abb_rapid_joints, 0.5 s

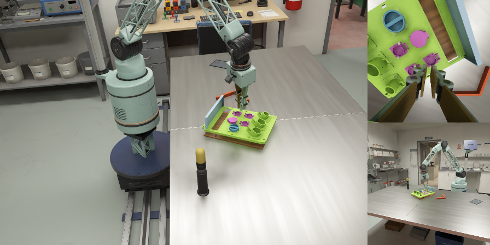R joints 99 38 101 15 47 -79, -19 -751 858, 20 6 -98, 50 85 15, 10. Torso joints 6. Base. Camera -1257 -1310 1708, 66 49 -57, 55 -83 -9
MoveAbsJ [98.5,38.3,101.1,14.9,46.6,-78.6], vmax, fine, tool0;
g_MoveTo 10.2;
Set_torso [6.4];
Set_base [0.0,0.0,0.0];

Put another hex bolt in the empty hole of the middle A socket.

MoveAbsJ [86.4,32.2,113.8,1.2,35.5,-68.1], vmax, fine, tool0;
Set_base [-0.2,-0.1,0.0];
